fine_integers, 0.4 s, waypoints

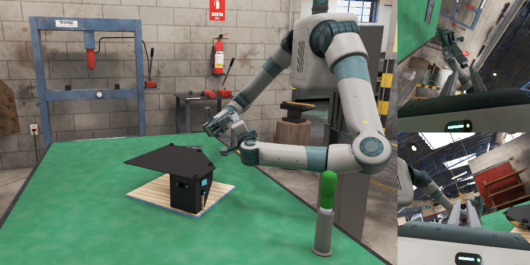R 413 84 247, -28 87 40, 76 45 -46, 17. L 398 137 238, 4 -98 21, 49 21 85, 36. Base. Camera 579 1355 486, -2 -97 -24, -100 2 0
41266,8433,24664,-9271,-7413,-6466,1671,39811,13719,23757,13135,3744,-4038,3581,0,0,0

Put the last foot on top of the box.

41164,6591,24317,-9182,-6153,-6831,1039,38571,10495,24138,12638,3031,-3793,3580,-2,11,3
